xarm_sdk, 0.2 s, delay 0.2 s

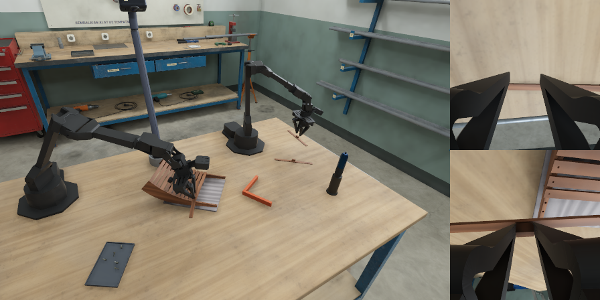R 396 12 100, 21 34 -92, -85 52 0, 17. L 187 734 78, 0 1 -100, -98 18 0, 32. Camera 1048 -253 751, -72 43 -54, 49 87 4
right.set_servo_cartesian([395.7, 11.8, 100.3, -179.8, 23.2, -121.3])
right.set_gripper_position(217)
left.set_servo_cartesian([186.9, 733.9, 78.5, -179.8, 0.3, -100.6])
left.set_gripper_position(406)

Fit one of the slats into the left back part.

right.set_servo_cartesian([340.3, 82.0, 103.9, -180.1, 24.7, -127.9])
right.set_gripper_position(88)
left.set_servo_cartesian([127.4, 785.1, 69.9, -180.1, 0.5, -98.0])
